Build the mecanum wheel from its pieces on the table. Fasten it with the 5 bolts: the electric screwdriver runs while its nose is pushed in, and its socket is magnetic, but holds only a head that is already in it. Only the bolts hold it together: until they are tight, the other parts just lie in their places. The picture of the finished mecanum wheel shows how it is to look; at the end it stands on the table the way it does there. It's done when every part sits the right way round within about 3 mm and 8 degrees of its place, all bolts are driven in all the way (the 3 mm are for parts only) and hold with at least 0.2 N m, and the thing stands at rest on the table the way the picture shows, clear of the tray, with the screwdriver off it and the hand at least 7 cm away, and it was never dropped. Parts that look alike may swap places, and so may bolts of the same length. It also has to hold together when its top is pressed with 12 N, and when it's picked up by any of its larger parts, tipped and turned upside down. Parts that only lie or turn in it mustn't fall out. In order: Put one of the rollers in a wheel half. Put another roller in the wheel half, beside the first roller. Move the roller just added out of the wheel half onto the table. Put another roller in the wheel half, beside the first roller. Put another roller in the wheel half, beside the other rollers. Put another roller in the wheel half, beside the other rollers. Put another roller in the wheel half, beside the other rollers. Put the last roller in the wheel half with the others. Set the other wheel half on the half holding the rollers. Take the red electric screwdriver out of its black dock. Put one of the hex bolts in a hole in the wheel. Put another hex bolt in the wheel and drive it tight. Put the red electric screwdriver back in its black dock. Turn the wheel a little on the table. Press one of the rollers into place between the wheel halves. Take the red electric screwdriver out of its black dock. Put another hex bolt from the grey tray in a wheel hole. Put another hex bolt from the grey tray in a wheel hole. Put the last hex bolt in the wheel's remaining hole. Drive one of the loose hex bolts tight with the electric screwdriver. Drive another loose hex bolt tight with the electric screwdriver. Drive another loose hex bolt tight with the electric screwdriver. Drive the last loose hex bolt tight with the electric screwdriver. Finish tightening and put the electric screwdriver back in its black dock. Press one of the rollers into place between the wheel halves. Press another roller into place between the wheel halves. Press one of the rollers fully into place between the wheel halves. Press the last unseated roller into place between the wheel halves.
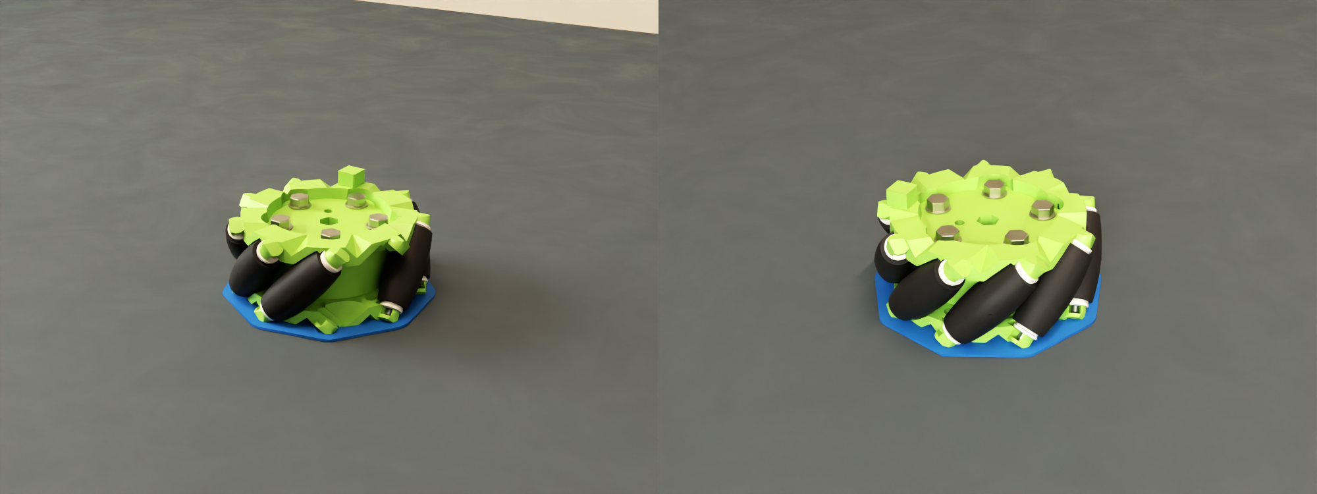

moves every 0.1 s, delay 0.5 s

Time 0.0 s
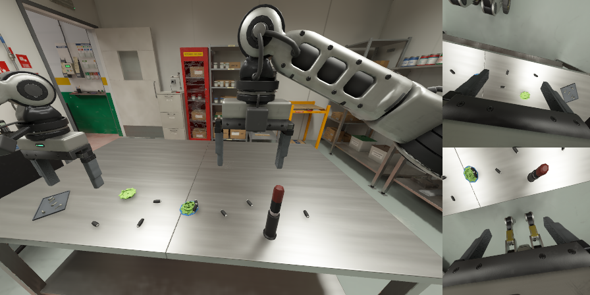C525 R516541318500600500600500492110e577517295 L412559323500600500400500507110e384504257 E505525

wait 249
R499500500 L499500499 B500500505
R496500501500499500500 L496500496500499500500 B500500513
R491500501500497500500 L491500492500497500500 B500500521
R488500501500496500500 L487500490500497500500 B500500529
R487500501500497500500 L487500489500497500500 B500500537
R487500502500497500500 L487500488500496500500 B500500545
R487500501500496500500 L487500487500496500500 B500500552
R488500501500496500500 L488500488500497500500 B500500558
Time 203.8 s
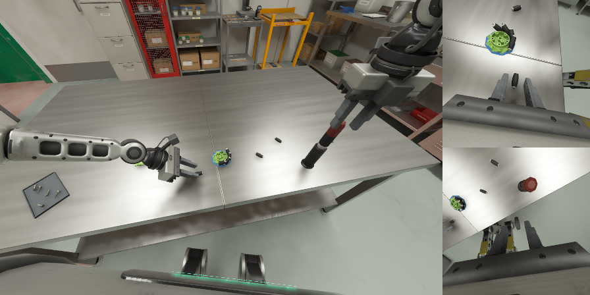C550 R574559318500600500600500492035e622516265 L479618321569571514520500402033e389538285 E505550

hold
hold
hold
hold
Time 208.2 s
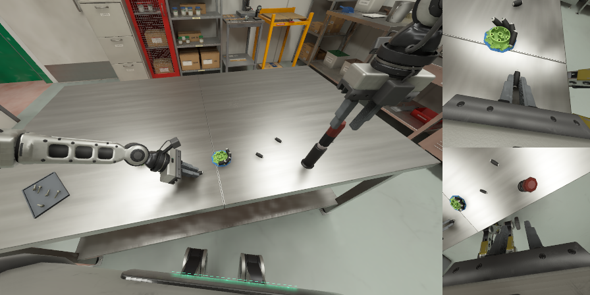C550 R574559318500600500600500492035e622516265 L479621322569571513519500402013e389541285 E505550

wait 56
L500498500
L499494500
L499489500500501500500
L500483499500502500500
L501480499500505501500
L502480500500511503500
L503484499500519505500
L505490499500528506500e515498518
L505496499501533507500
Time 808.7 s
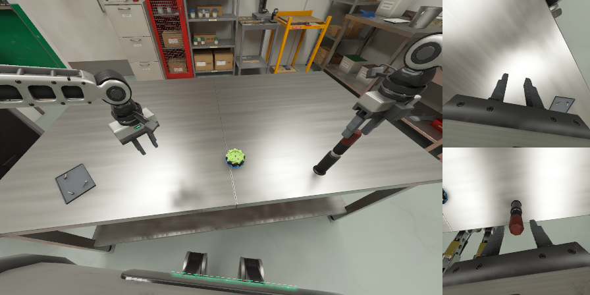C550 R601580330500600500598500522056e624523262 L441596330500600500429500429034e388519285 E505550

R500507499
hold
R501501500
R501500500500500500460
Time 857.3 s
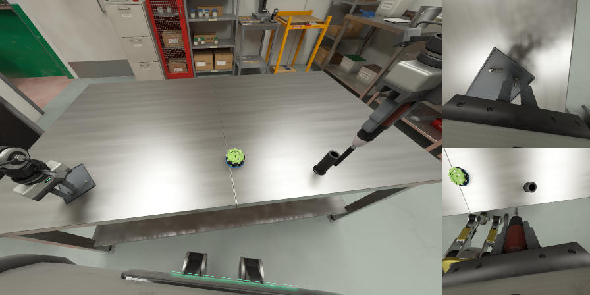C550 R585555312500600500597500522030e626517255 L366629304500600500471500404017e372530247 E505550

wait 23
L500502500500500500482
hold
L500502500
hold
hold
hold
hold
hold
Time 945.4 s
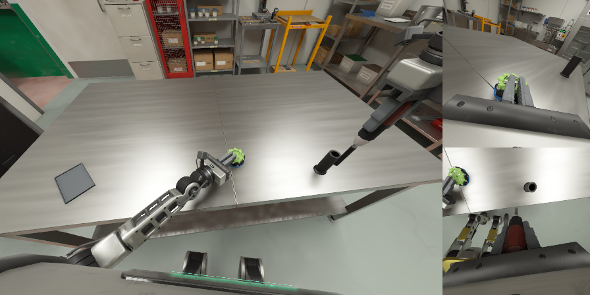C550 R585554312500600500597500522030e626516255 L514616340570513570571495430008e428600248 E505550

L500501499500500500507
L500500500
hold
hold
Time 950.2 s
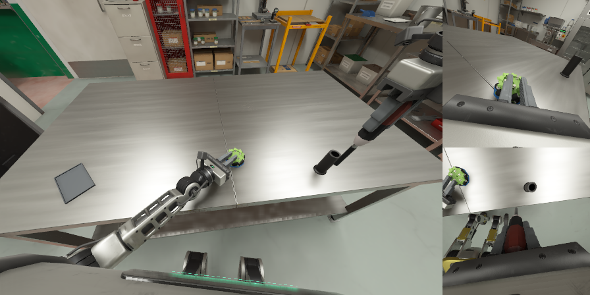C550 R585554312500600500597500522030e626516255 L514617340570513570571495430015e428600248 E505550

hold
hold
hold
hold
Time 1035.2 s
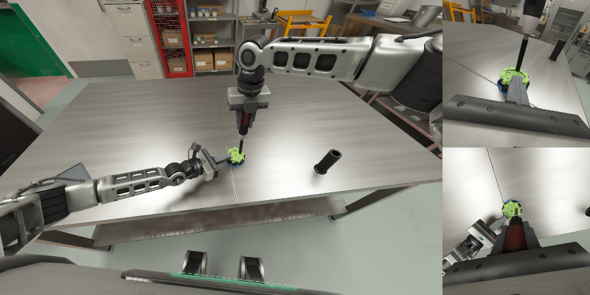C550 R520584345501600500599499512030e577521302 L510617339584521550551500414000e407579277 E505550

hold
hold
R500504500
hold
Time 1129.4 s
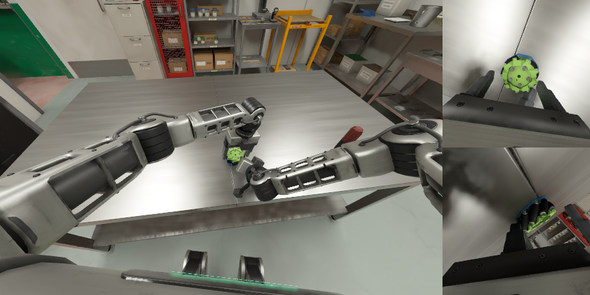C550 R526625339494560580412460524000e589550294 L515620341484599496595516526089e463558305 E505550

R498502504 L502500501
L503500501
R498503504500501500500
R499503504
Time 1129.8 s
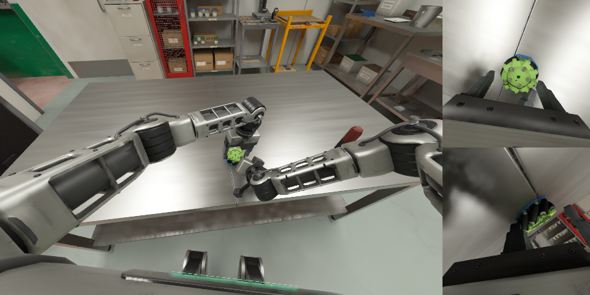C550 R527625339494560580412460524000e589550294 L515621342484599495595517526088e465558305 E505550

R500504504
hold
R499503504
R500504504
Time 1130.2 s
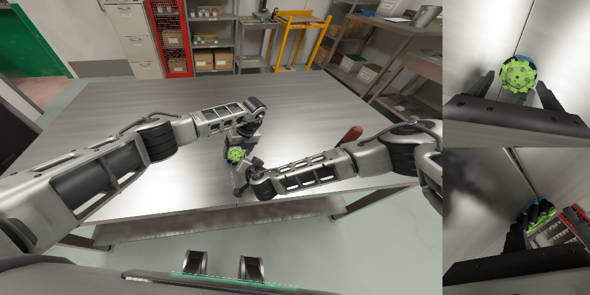C550 R526625339495560580411460524000e588550294 L516621342483598495595517527088e466558305 E505550

R501504504
R500504504 L500501501
R499503504
R500502503
R501501503
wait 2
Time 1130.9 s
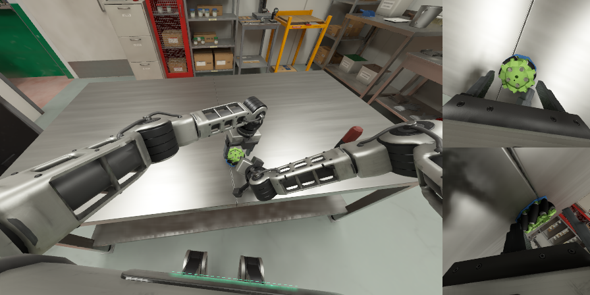C550 R527625339495560580412460524000e588551294 L516621342483598495595517527088e466558305 E505550

hold
hold
hold
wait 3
R501501503
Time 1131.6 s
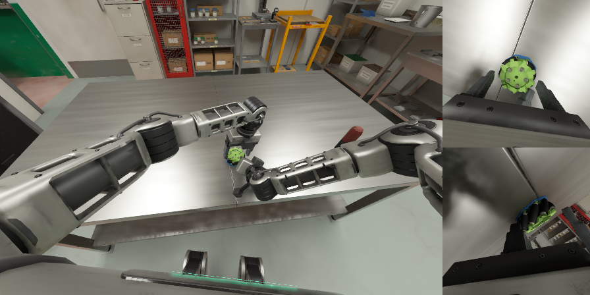C550 R527625339495560580412460524000e589550294 L516621342483598495595517527088e466558305 E505550

hold
R501500503
R501500502
hold
R501499502e498497502
R501499501
R501498499
R502496497
R503495495
R504495493
R505494492
R505492490
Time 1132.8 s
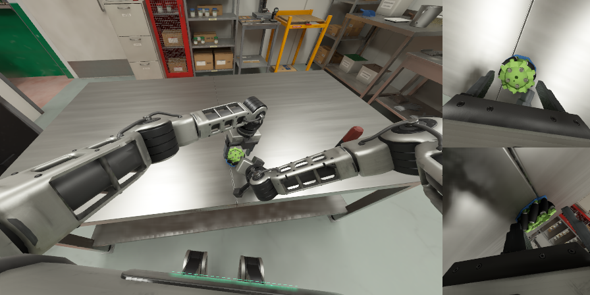C550 R527625339495560579412460525000e588549294 L516621342483598495595517527088e466558305 E505550

R506490488
R507488487
R506487486e514501491
R505490489
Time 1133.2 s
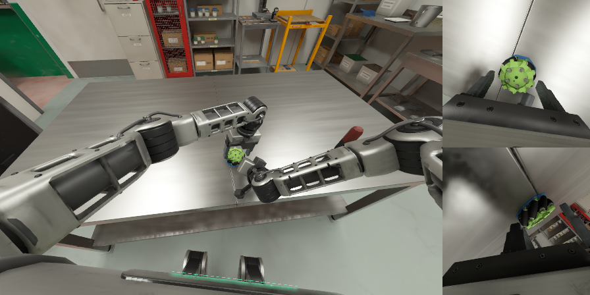C550 R528623337495560580412460525000e590549294 L516621342483598495595517527088e466558305 E505550

hold
hold
hold
hold
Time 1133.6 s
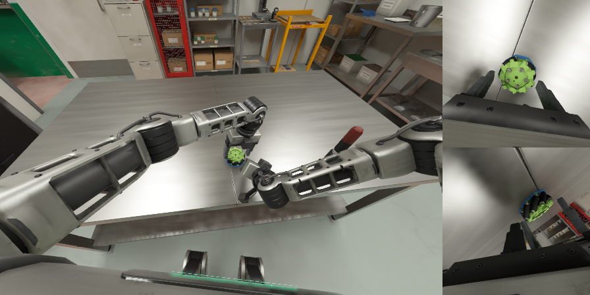C550 R531618332495560580412460525000e594546292 L516621342483598495595517527088e466558305 E505550

hold
hold
hold
hold
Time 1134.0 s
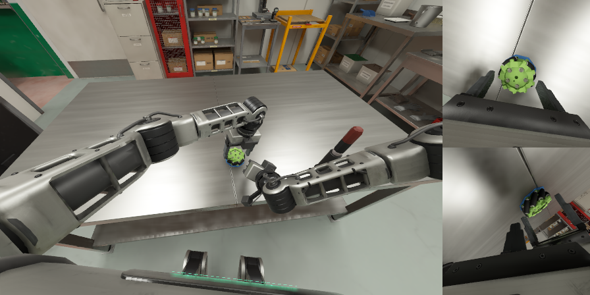C550 R532616329495560580412460525000e597547290 L516621342483598495595517527088e466558305 E505550

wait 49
Le499491504
Le499484507
Le499482507
L500500500e500482506
Le502481505
Le503482504
Le504482504
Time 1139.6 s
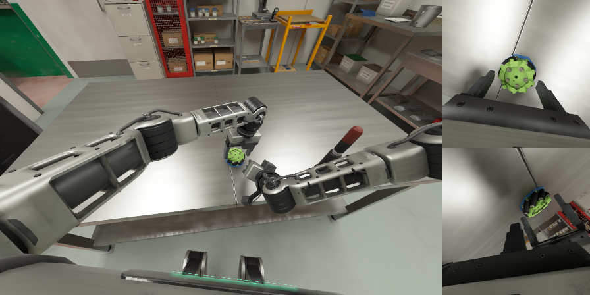C550 R532616329495560580412460525000e597547290 L516621342483598495595517527088e466556305 E505550

Le505482503
R500499500 Le505485502
hold
hold
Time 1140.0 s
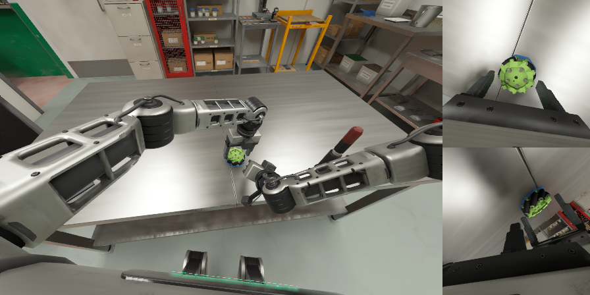C550 R532616329495560580412460525000e597547290 L516621342483598495595517527088e466549308 E505550

hold
hold
hold
hold
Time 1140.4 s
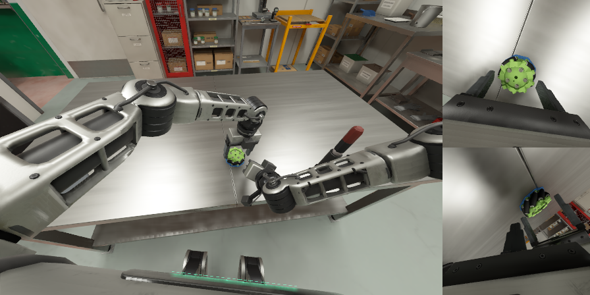C550 R532615329495560580412460525000e597547290 L516620342483598495595517527088e468541309 E505550

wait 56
R500497500
R500494500
R504487500499500500500
R509480501497499499514
R516475501493498498507
R522473501489498498504
R528472501485498498500
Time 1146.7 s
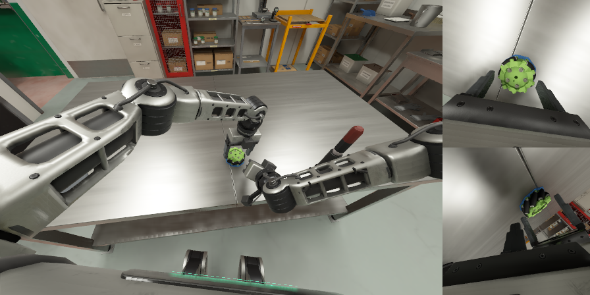C550 R532614329495560580412460525000e597546290 L516620342483598495595517527088e468540309 E505550

R533471501483497498504
R536470501483496497500
R536470500482497497505
R536470500482497497500 L500497500
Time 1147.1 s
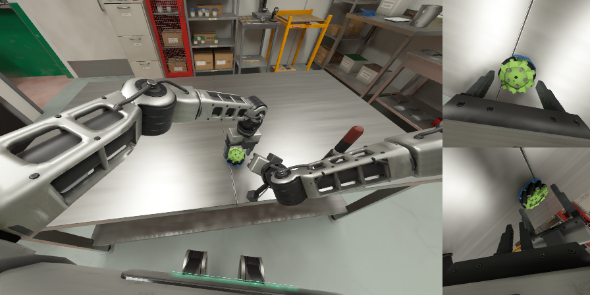C550 R536607329495564576411463526014e602539288 L516620342483598495595517527088e468540309 E505550

R535470500482497497505 L500493500500500500483
R536471500482497497500 L503486499501499498500
R537471499482497497505 L507481499501498496460
R537470499482497497500 L516477500501495491460
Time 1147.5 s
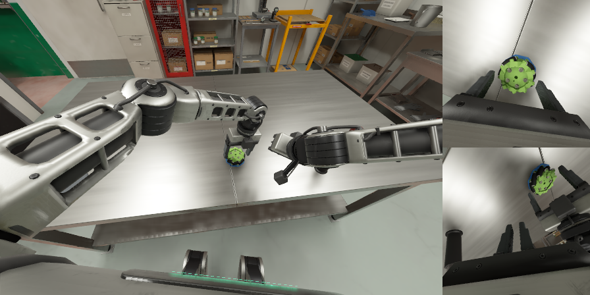C550 R549595330495580560408472529014e615521277 L516620342483598495595517527088e468540309 E505550

R536469499482496497503e498487497 L526475500502492485460
R534471499483497498500 L535474497502488480500
R530475499485497498500 L541475494500486476500
R523482499488498498500 L544475490497484474500
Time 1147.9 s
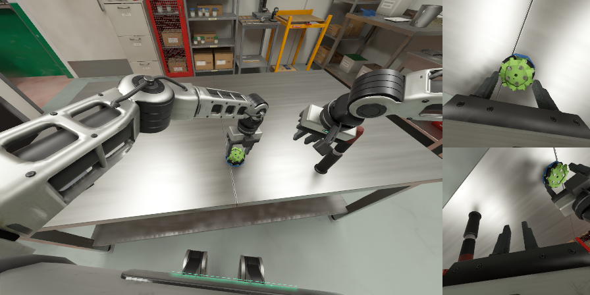C550 R564582330496593537406484531024e620511266 L517617342484599496595516527071e467538310 E505550

R515488500492499498500 L544474487495483474500
R507494500 L542473482492483475500
R503498500499500499505 L540473478488484475500
L538473475484484475500
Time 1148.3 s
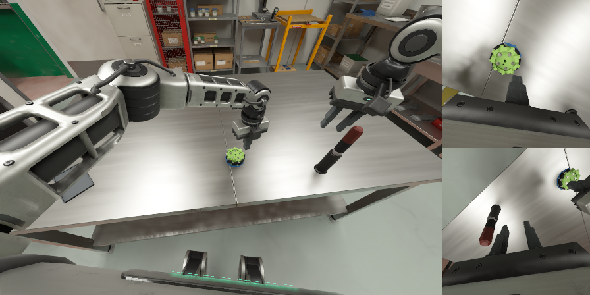C550 R581568329498600510404495529032e620506263 L530606341510600498591492541000e460533312 E505550

R500500500500500500497 L536472473482483475500
L533472473479483476500
L530472473476484477500
L526473475474484478500
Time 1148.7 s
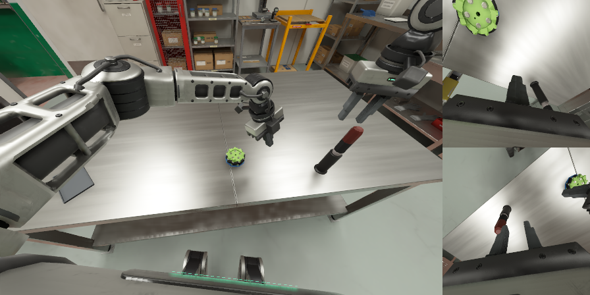C550 R587563329500600500404500527032e619505265 L546596336542591498573468560000e456534313 E505550

L522474477473485480500
L518474480472485481500
L515474483471485481500
L510477488472486483500
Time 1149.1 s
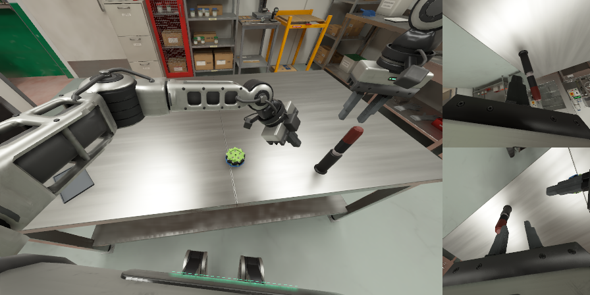C550 R587563329500600500404500527034e619505265 L562584325573568491542466584000e452540312 E505550

L507479491473488485500
L503480495472488485500e504467507
L500482501471487486500e500490502
L496485505469486486500e494519496
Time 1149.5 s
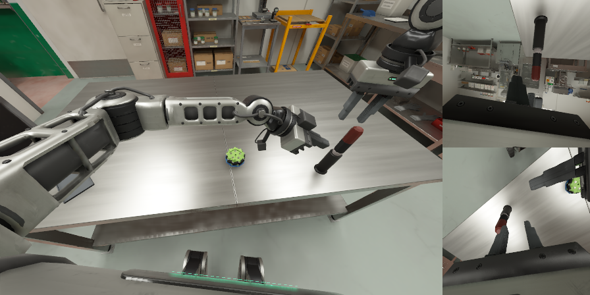C550 R587563329500600500404500527034e619505265 L572571314593534490511499599000e449548311 E505550

L493487508468486486500e490535492
L490492511468486487500e489545488
L488496514468486487500e489551482
L484501516468485488500e490554475
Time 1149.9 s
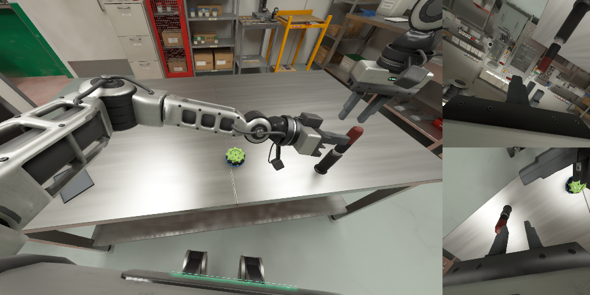C550 R587563329500600500404500527034e619505265 L575562311600510500496539592000e450539313 E505550

L480506517467485488500e492557468
L478513518467485489500e494558461
L475519518467485490500e497553455
L473523516468484490500e498546452
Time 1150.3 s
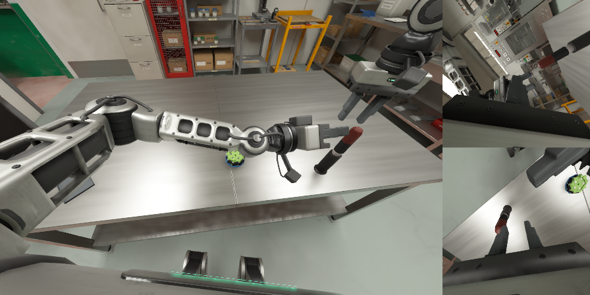C550 R587563329500600500404500527034e619505265 L571557315598494520492578562000e445557308 E505550

L470527515469484491500e500540451
L468531513469484492500
L466535508470484492500e500528451
R500500500 L465538504471484493500e502525447
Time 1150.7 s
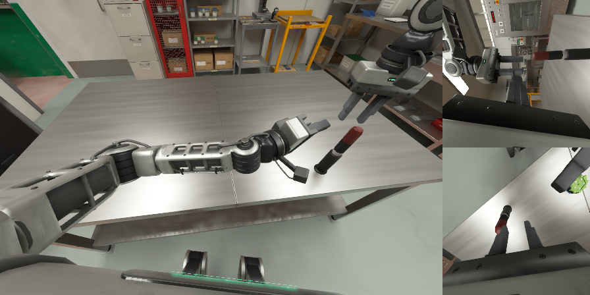C550 R587563329500600500404500527034e619505265 L564560321591493542497597522000e443575297 E505550

L465540501472485494500e505521446
L465540498474486495500
L465541495475486496500e502510455
L465540491476486497500e499506461
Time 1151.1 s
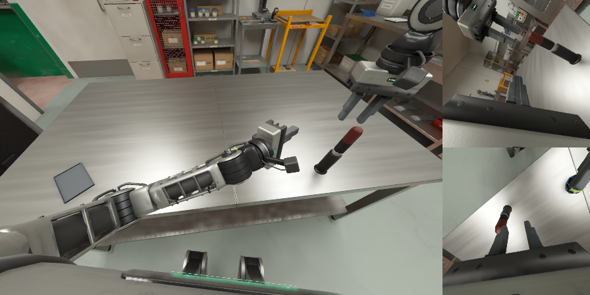C550 R587563329500600500404500527034e619505265 L551572328578507562510596476000e442592277 E505550

L466540488477486498500e493503471
L468537488479487498500e487501482
L472533489481489498500
L478525491485491499500e493499488
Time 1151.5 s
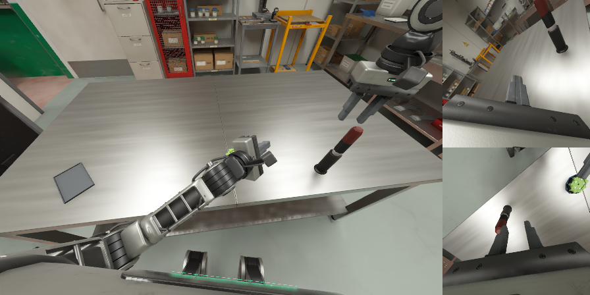C550 R587563329500600500404500527034e619505265 L536589328565528570528577443000e442601256 E505550

L486517493490494500500
L492509497495497500500
L497504499
hold
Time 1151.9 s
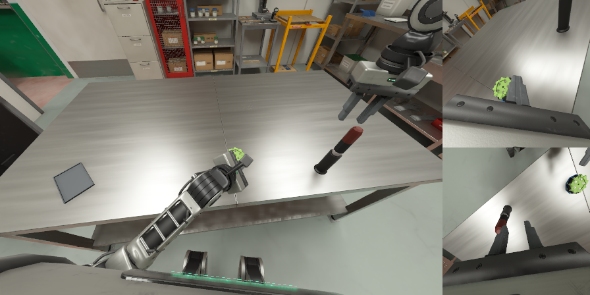C550 R587563329500600500404500527034e619505265 L521606324553550569544553428000e439602243 E505550

hold
hold
hold
hold
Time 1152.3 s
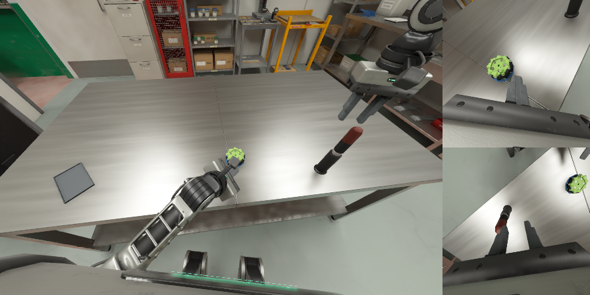C550 R587563329500600500404500527034e619505265 L514614321548560564552540424000e437602239 E505550

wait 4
R500500500500500500504
R497502501
R493505501
R485510502500499501500
R477516504501499502508
R470521507501500502500
R465524508501500502506e486501521
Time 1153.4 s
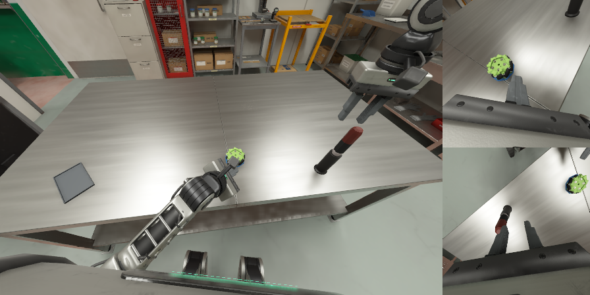C550 R587563329500600500404500527039e619505265 L514614321547560564552540424000e437602239 E505550

R462526508501500503500
R461527507501500503507
R462527507501500503500
R461527507501499503506e480507523
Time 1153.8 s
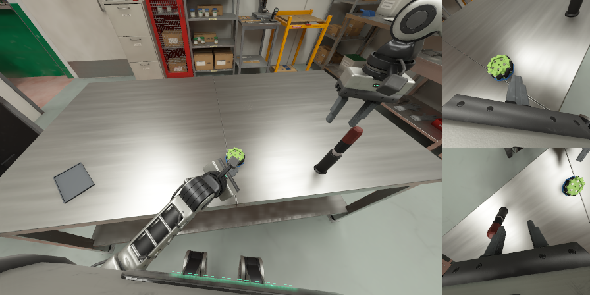C550 R581568330498600500403498526046e617506268 L514614321547560564552540425000e437602239 E505550

R462528507501499503500
R462529508501500503506
R462528509501500503500
R462528508501500503506e474513522
